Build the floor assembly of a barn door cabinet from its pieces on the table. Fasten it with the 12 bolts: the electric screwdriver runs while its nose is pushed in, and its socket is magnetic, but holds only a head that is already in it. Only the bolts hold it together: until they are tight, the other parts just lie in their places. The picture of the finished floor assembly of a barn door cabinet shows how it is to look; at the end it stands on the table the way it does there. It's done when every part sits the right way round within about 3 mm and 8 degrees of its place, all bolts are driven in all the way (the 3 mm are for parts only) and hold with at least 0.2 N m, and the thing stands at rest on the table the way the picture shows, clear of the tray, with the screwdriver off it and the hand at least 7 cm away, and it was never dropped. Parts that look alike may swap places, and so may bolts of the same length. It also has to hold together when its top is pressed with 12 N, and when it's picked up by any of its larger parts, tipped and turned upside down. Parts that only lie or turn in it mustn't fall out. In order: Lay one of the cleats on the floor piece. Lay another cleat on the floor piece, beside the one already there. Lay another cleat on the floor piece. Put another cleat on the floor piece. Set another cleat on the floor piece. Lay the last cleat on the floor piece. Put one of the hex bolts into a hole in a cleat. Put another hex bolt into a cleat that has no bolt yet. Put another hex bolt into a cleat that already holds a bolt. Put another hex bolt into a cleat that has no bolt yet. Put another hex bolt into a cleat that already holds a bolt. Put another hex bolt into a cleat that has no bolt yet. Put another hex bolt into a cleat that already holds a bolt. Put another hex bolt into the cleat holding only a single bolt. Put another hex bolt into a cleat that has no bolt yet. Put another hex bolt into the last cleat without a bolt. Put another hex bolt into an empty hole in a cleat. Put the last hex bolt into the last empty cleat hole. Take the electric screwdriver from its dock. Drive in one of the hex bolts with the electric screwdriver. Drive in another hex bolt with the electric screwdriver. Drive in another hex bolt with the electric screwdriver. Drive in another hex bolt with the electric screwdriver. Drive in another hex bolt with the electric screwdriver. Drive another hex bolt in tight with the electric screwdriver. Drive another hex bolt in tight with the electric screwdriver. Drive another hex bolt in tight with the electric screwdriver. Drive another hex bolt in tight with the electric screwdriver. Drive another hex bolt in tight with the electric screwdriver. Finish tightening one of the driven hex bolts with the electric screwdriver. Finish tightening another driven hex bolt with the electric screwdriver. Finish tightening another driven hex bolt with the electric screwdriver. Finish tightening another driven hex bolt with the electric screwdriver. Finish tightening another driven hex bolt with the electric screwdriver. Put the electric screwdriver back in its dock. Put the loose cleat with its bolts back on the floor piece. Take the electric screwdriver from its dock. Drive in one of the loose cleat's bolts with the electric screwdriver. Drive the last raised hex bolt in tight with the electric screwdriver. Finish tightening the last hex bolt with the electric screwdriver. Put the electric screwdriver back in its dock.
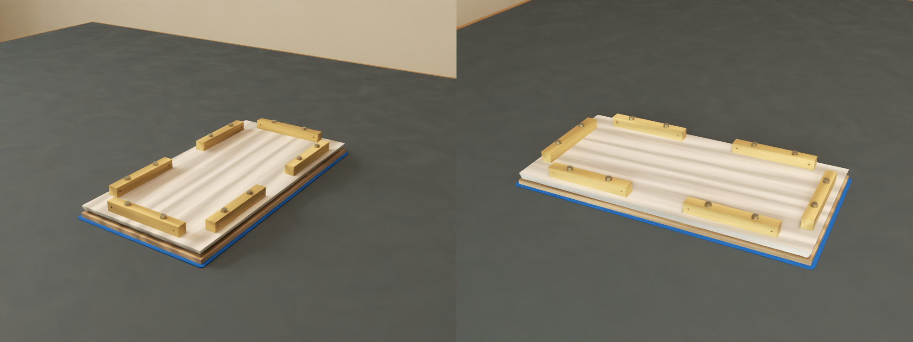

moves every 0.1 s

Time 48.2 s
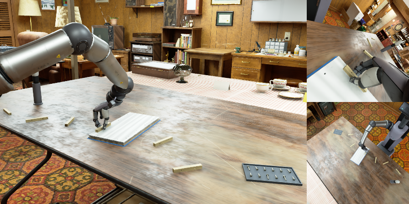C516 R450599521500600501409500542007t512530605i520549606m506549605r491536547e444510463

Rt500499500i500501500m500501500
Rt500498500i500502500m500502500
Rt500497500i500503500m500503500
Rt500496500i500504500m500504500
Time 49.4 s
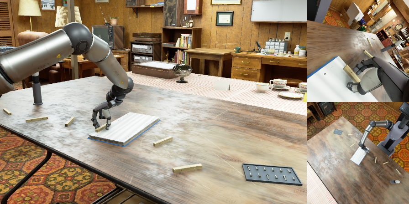C516 R450598521500600501409500542031t512515604i520559606m505559605r491534555e444510463

R489475505t500503501
R484470507t500505500
R482471508
R485479506
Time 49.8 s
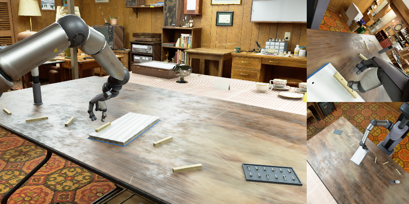C516 R446590523500600501409500542027t512519605i520559606m506558605r491534555e442505462

R490487503
hold
hold
hold
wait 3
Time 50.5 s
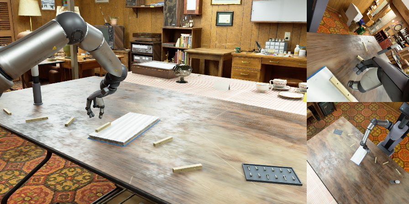C516 R444588524500600501409500542027t512519605i520559606m506558605r491534555e440503461

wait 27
R499499500500501500500
R499497501501504500500
R499495501502508500500
R498492500503514501500
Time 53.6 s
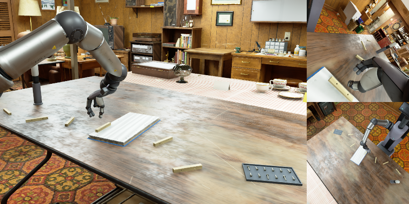C516 R444587524500600502411499546027t512519605i520559606m506558605r491534555e441502461

R497490499504518501500e499485482
R496488499505522501500
R496488500506524501500
R495489500506525500500
